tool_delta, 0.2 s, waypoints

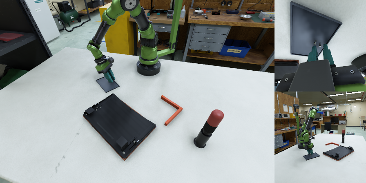R -177 518 663, 32 94 -12, 37 0 93, 20. Camera 542, -2 69 73, 100 2 0

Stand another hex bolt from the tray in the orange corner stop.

R502500506500500499497
